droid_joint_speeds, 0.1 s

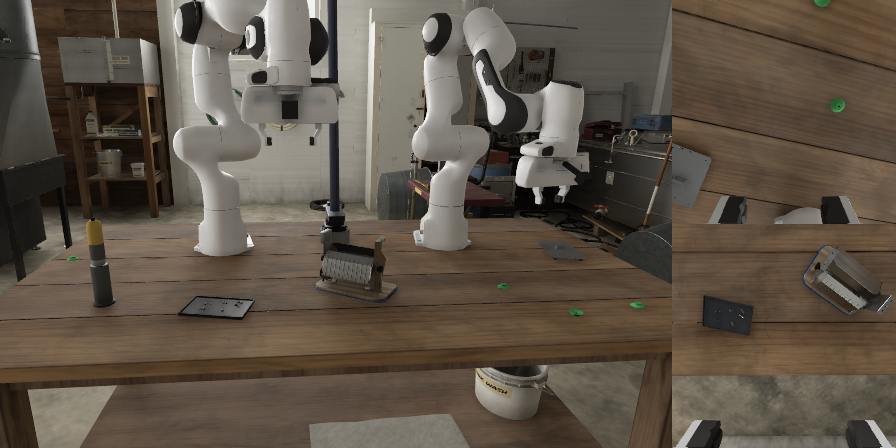R joints 19 -13 7 125 2 68 25, 494 -141 385, -1 0 -100, 0 100 0, 80. L joints -13 -22 -12 159 -6 44 -6, 396 512 228, -1 -1 -100, 24 -97 1, 47. Camera 1491 -138 473, -96 9 -27, 9 100 1

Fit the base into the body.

[0.00, 0.00, 0.00, 0.00, 0.00, 0.00, 0.00, 0.00, -0.42, -0.02, -0.20, 0.28, -0.22, -0.31, 0.14, 0.46]
